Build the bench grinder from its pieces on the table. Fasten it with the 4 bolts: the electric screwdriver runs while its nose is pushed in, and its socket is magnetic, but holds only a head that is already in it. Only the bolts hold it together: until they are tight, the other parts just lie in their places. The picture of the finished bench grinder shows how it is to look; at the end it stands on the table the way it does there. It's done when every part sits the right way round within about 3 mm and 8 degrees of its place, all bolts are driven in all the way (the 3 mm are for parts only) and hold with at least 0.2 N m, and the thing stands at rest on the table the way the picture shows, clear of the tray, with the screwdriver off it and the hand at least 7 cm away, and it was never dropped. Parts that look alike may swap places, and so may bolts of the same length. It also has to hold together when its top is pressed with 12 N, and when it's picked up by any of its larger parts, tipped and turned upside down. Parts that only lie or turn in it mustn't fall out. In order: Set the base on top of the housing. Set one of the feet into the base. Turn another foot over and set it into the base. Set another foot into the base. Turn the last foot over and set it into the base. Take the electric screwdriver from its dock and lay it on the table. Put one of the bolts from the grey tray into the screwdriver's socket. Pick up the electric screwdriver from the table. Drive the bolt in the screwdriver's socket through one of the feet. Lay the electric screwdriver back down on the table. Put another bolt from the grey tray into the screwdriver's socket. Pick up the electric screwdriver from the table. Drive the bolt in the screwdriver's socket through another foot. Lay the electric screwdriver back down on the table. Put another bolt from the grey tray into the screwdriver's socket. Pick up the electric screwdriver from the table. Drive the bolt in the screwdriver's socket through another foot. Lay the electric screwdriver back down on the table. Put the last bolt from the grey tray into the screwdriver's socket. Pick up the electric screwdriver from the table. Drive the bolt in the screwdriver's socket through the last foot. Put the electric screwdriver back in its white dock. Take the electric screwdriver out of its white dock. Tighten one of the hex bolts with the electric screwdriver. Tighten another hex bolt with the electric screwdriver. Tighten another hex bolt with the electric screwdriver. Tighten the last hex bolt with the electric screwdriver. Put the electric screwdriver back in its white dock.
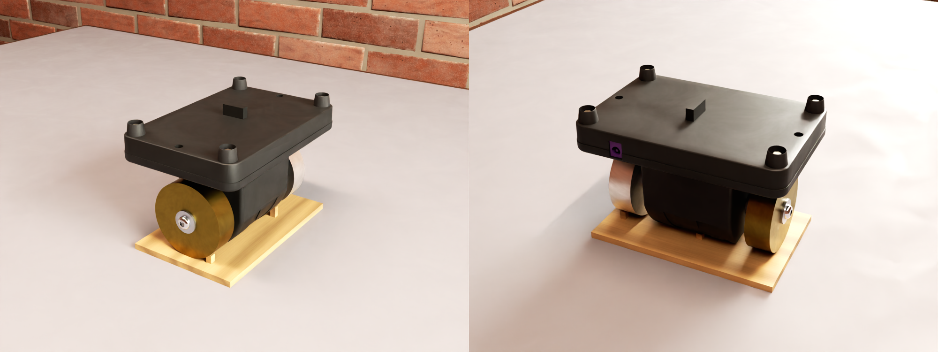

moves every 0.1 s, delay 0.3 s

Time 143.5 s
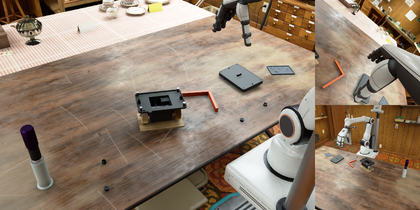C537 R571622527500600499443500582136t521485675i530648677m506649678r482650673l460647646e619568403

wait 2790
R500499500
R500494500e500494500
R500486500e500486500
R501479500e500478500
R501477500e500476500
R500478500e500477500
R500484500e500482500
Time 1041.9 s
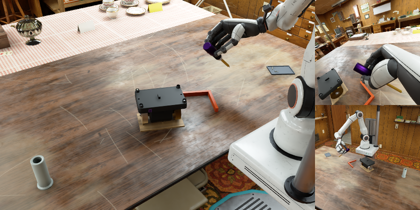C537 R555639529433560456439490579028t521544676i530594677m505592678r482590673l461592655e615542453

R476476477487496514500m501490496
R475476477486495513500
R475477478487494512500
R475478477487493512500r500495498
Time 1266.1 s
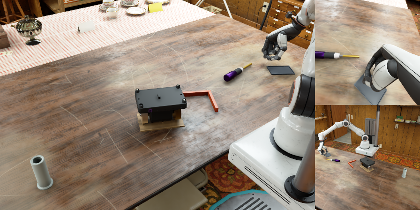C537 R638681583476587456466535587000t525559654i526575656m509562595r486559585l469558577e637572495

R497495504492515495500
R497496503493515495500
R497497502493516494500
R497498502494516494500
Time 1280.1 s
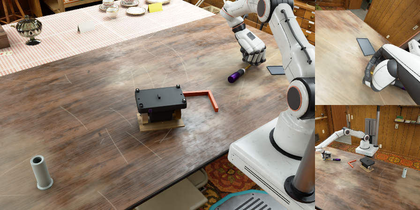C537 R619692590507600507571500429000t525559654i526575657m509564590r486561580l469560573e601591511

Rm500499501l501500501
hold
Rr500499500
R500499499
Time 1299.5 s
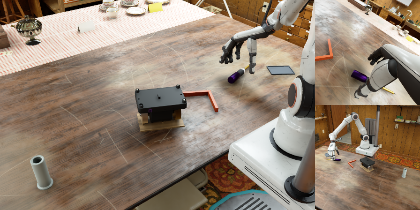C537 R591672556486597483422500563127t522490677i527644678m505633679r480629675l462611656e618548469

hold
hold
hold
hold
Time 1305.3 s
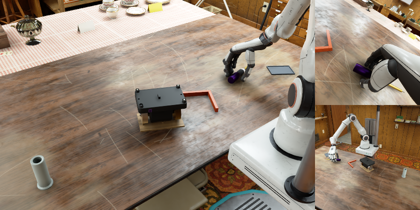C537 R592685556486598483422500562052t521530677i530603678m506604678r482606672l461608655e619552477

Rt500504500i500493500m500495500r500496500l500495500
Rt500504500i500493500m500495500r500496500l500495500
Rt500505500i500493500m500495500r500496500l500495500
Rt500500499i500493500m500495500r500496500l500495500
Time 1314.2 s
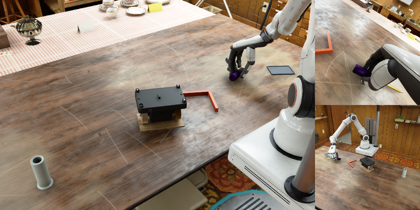C537 R592682556486598483422500562027t521538677i529587678m506587678r482585673l461583655e619551475

hold
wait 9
R500494499
R500489499
R498482498
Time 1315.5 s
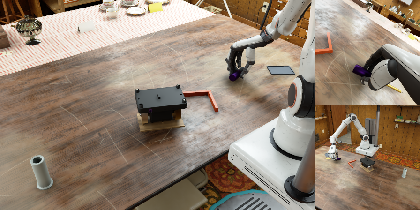C537 R592682556486598483422500562027t520538677i529587678m506587678r482586672l461583655e619551475

R494476497500500501500
R487469494500499502500
R482464491501499503500i500479492
R477463489501499504500
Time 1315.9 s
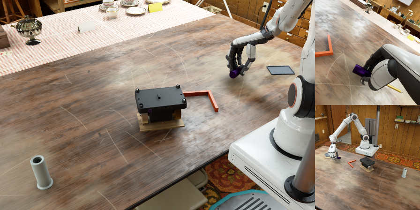C537 R591677556486597483422500563027t520538677i529587678m506587678r482586672l461583655e619550472

R472463487500498506500
R469462486500498506500i499480493
R470462486501498506500
R471462485501497507500
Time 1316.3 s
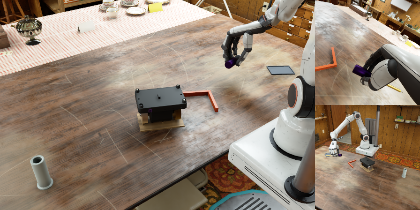C537 R582662552481597484421495561027t520538677i530586678m506587678r482586672l461583655e616545462

R472464485500497507500
R473464485500497507500t501537488
R472463484500497507500
R473463483500497507500
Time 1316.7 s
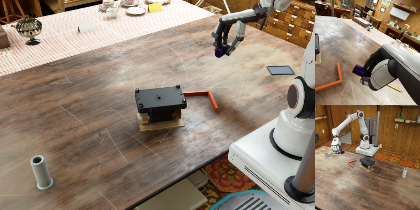C537 R566643545472595484420485558027t520538677i531586678m506587678r482586672l461583655e613541449

R472463483499496507500
R472468483498495508500
R471474481496495508500
R469482479492495508500
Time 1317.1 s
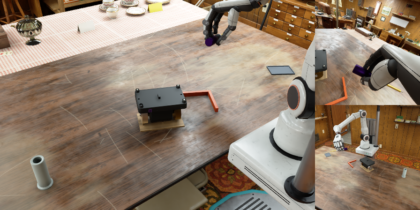C537 R553627538463591483419477554027t521538677i531586678m506586678r482586672l461583655e612540440

R468490478489494508500
R466497477486494508500
R467500477484494507500
R469501477484494506500
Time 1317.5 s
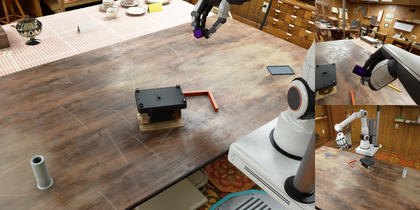C537 R541619530456586473417473550027t521538677i531586678m506586678r482586672l461583655e612539438

R470501476484494506500
R471501475483494505500
R472502475483494505500
R473502476484494504500
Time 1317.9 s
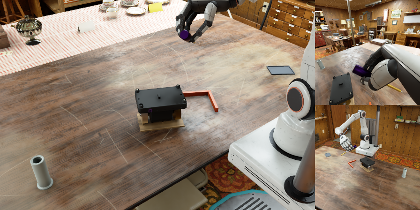C537 R526619518452572450415477547027t520538677i531586678m506586678r482586672l461583655e609541446

R474502475483494503500t502537488
R475501474483494503500
R476500474483494503500
R476496473483494503500
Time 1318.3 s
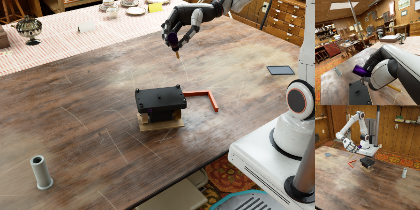C537 R512619505456552427411484543027t520538677i531586678m506586678r482586672l461583655e603544457

R477493472484494502500
R478489471484494502500
R478488471484493502500
R478487470484492502500
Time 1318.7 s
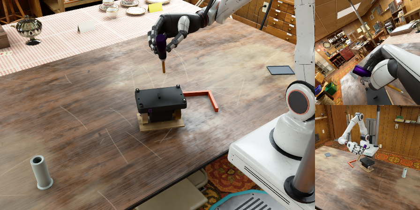C537 R502617494461532414408490538027t520538677i531586678m506586678r482586672l461583655e598546462

R479487470484492501500
R482489472485493500500
R483491473486493500500
R487496479489495500500
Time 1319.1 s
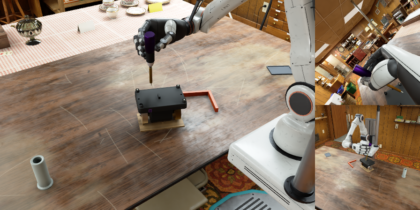C537 R492610480472509404404495528027t520538677i531586678m506586678r482586672l461583655e590549464

R492501485492497500500
R497507492495498500500
R499509497t503537488
R501508499
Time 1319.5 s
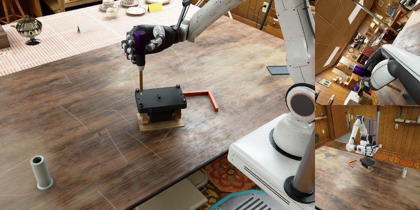C537 R485607470481491402402500519027t520538677i531586678m506586678r482586672l461583655e583552466

R502505499
hold
hold
hold
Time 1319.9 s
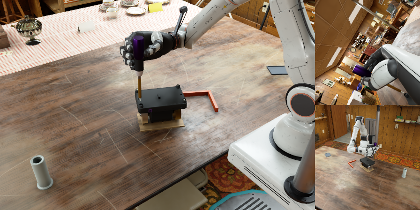C537 R485611468483488402402500517027t521538677i531586678m506586678r482586672l461583655e580554468

hold
hold
hold
hold
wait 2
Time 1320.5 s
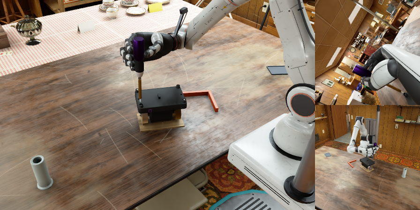C537 R485611468483488402402500517027t521538677i531586678m506586678r482586672l461583655e580554468

hold
hold
hold
hold
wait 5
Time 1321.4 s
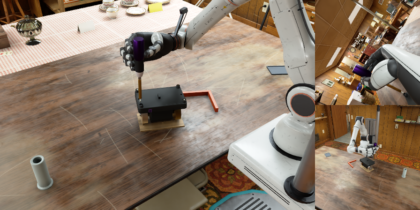C537 R485611468483488402402500517027t521538677i531586678m506586678r482586672l461583655e580554468

hold
Rt504537488
hold
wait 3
Rt503537488
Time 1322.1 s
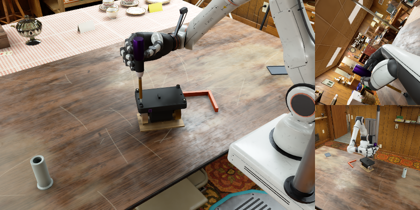C537 R485611468483488402402500517027t521538677i531587678m506586678r482585672l461583655e580554468

hold
hold
Ri498479492
hold
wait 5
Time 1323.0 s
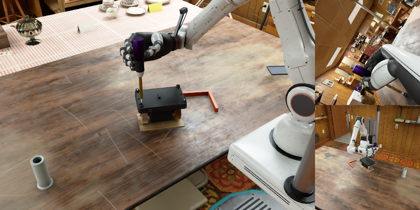C537 R485611468483488402402500517027t521538677i530587678m506586678r482585672l461583655e580554468

hold
hold
hold
hold
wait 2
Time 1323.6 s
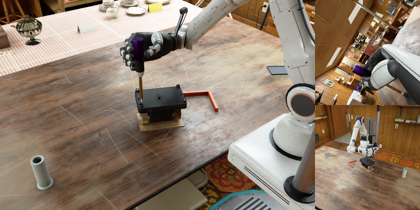C537 R485611468483488402402500517027t521538677i530587678m506586678r482585672l461583655e580554468

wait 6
Rt502537488
Rr500496499
hold
hold
hold
